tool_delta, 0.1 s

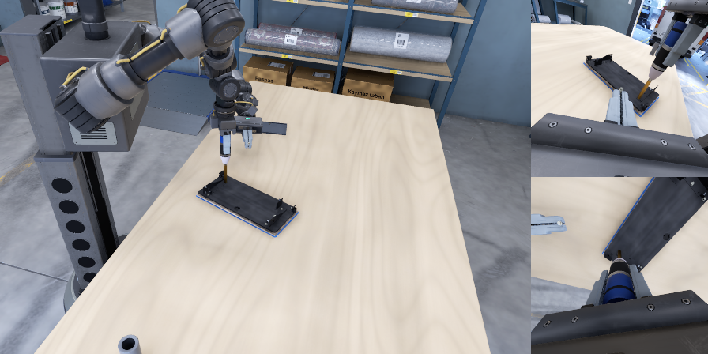R -92 652 1053, 0 100 0, 26 0 -97, 35. L -20 710 1171, 9 27 -96, -99 -6 -11, 2. Base. Camera 1575, 3 59 81, 100 -6 0

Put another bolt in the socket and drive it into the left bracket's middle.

R500500503500500501490 L507504522500505507498 B500500500
